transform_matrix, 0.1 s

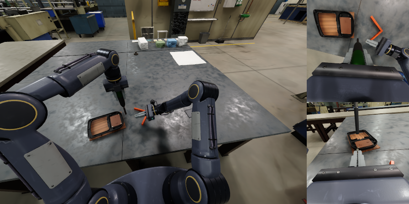R 498 35 90, 1 96 -28, 100 0 3, 2. L 501 105 282, 0 0 -100, 22 -98 0, 30. Base. Head -9 46. Camera 53 -13 685, 68 -11 -72, -16 -99 0
right matrix: -0.025 1.000 0.006 0.498 0.276 0.001 0.961 0.035 0.961 0.025 -0.276 0.090; gripper: 0.002
left matrix: 0.976 0.217 -0.004 0.501 0.217 -0.976 -0.004 0.105 -0.005 0.003 -1.000 0.282; gripper: 0.030
base: 0.000 0.000 0.000
head: -0.159 0.803

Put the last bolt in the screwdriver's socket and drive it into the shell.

right matrix: -0.003 1.000 0.004 0.496 0.241 -0.003 0.971 0.066 0.971 0.004 -0.241 0.089; gripper: 0.000
left matrix: 0.900 0.435 -0.005 0.504 0.435 -0.900 -0.006 0.093 -0.007 0.003 -1.000 0.282; gripper: 0.000
